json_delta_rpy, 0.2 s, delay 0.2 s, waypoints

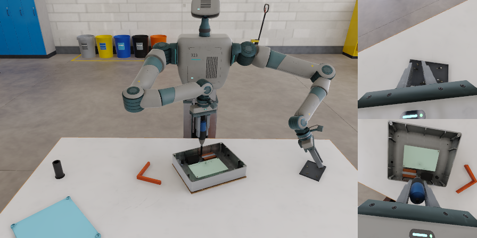R 382 -15 180, 0 0 -100, 40 -92 0, 37. L 442 606 39, 20 53 -82, 93 -36 0, 31. Base. Camera 1604 -110 896, -89 -2 -46, -2 100 -1

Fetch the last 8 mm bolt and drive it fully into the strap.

{"right": {"position": {"x": -2.1, "y": -2.1, "z": 17.3}, "grip": 0.00}, "left": {"position": {"x": -0.1, "y": 0.0, "z": 0.0}, "rotation": {"roll": -0.1, "pitch": -0.3, "yaw": 0.2}}, "base": {"forward": -0.2, "left": 0.4, "turn_left": 0.0}}
